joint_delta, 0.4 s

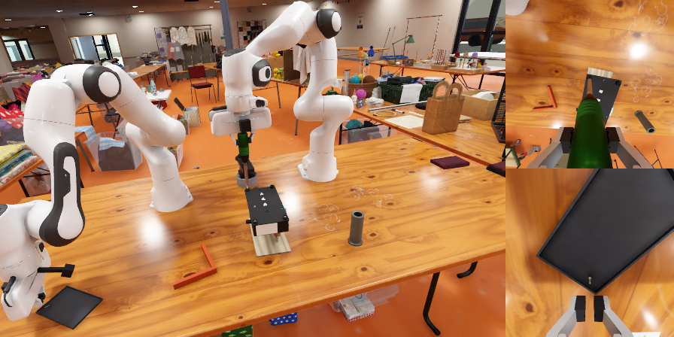R joints -36 32 -2 122 2 26 46, 511 -703 41, 0 0 -100, 100 9 0, 9. L joints 23 -14 35 131 9 60 58, 302 -56 330, 0 0 -100, -9 100 0, 35. Camera 1190 -217 651, -88 19 -43, 24 97 -7

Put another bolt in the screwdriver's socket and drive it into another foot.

R500500500500500500500501 L500505502506498490502490
